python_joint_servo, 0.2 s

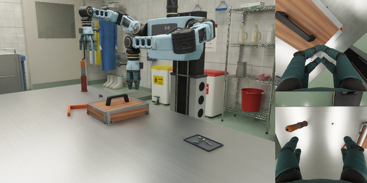R joints 25 114 -15 113 -66 92 105, 352 -436 306, 0 0 -100, 0 100 0, 112, tips 19 -66 131, 19 66 131, -19 66 131, -19 -66 131. L joints 79 24 -90 117 -101 90 -50, 346 18 127, 1 1 -100, -80 -60 -1, 0, tips 19 4 131, 19 -7 131, -19 -5 131, -19 5 131. Torso joints 673. Base. Camera 1092 961 366, -62 -76 -22, -77 63 -1
right.servo_j([0.443, 1.987, -0.270, 1.978, -1.146, 1.604, 1.837])
right.gripper.move(0.112)
right.move_thumb(0.019, -0.066, 0.131)
right.move_index(0.019, 0.066, 0.131)
right.move_middle(-0.019, 0.066, 0.131)
right.move_ring(-0.019, -0.066, 0.131)
left.servo_j([1.385, 0.424, -1.578, 2.036, -1.764, 1.578, -0.880])
left.gripper.move(0.000)
left.move_thumb(0.019, 0.004, 0.131)
left.move_index(0.019, -0.007, 0.131)
left.move_middle(-0.019, -0.005, 0.131)
left.move_ring(-0.019, 0.005, 0.131)
torso.move(0.673)
base.move(0.000, 0.000, 0.000)

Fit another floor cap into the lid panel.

left.servo_j([1.377, 0.261, -1.575, 1.957, -1.766, 1.589, -0.758])
left.move_index(0.019, -0.006, 0.130)
left.move_middle(-0.019, -0.003, 0.130)
left.move_ring(-0.019, 0.003, 0.130)
